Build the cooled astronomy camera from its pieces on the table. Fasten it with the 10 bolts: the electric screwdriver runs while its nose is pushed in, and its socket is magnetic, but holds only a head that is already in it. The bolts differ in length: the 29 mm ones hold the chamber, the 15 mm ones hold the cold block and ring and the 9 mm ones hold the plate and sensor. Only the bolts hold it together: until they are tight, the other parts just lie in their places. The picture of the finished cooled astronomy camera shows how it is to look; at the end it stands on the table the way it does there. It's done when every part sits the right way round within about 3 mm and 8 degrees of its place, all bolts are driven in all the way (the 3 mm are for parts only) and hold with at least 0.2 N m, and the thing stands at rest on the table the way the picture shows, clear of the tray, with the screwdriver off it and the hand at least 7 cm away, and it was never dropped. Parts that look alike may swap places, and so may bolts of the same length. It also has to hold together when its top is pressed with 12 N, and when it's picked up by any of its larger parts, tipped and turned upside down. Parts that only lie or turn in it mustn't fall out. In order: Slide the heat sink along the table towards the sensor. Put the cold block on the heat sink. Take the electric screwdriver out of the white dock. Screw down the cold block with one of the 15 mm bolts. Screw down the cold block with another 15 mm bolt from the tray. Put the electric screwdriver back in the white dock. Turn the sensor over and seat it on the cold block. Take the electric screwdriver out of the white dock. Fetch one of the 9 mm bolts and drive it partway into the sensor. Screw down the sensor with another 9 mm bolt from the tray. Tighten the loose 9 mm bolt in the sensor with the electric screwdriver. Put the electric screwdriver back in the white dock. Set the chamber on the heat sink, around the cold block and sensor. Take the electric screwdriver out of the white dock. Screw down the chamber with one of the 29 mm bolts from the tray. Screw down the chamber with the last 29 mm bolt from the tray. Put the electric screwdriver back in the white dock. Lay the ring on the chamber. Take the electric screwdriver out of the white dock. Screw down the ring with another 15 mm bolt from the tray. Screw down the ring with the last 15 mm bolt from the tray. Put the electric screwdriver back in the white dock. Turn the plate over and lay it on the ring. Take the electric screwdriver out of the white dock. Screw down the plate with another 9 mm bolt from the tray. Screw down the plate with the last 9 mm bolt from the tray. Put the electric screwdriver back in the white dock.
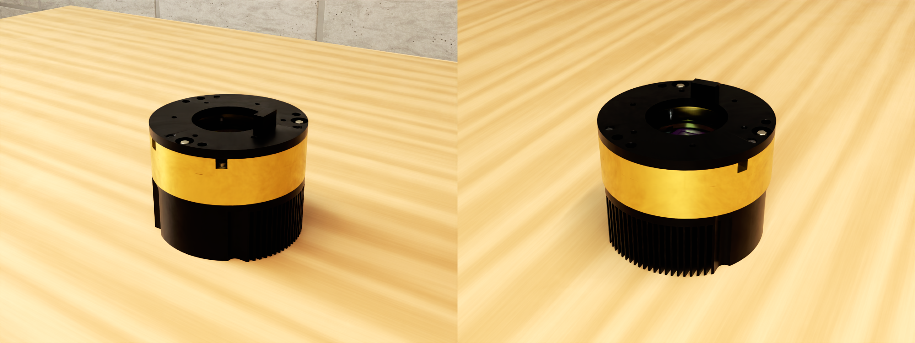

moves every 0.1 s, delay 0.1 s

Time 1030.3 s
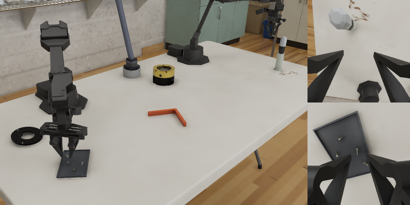C527 R429670479501600501403501525030 L674626721502600498445499416059

L527510500499497498500
L521508493
hold
hold
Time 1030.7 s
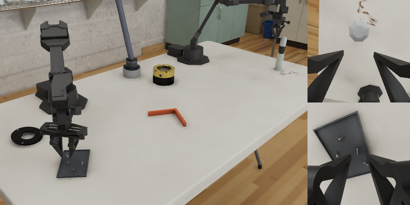C527 R429670479501600501403501525030 L682631723502600498449499414059

hold
hold
L503493497
hold
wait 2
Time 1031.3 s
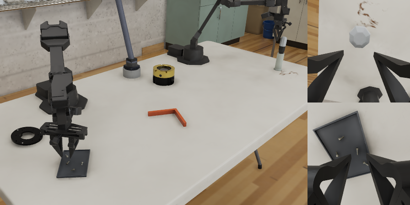C527 R429670479501600501403501525030 L684632723502600498449499414059

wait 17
L502494497
L505497495
L509501493499500499500
L513504490
L515507489
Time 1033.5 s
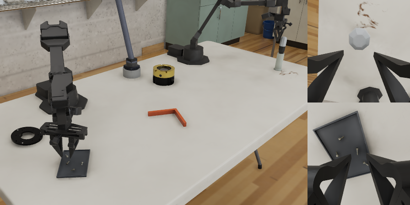C527 R429670479501600501403501525030 L685632722503600498449499414059

L516510488
L515511489
L512512491
L508510493499500499500
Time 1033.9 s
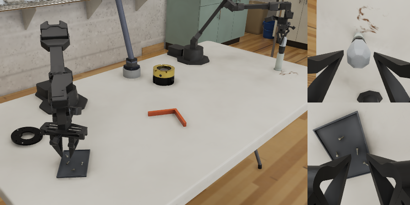C527 R429670479501600501403501525030 L689637719502600498449499414059

L506505495
L504501496
hold
hold
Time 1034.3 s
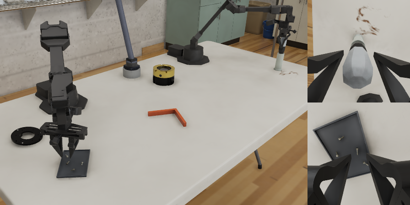C527 R429670479501600501403501525030 L691642718501600498449498414059

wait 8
L503493499
L503493500
L504492500
hold
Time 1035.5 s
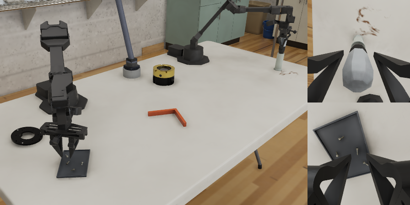C527 R429670479501600501403501525030 L691642718501600497449498414059

hold
hold
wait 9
L502493501499500498460
L502493501499500498460
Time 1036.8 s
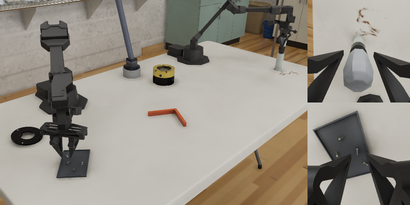C527 R429670479501600501403501525030 L691642718501600497449498414059

L501493501499500498460
L501493501500500498460
L501493500500500498463
hold
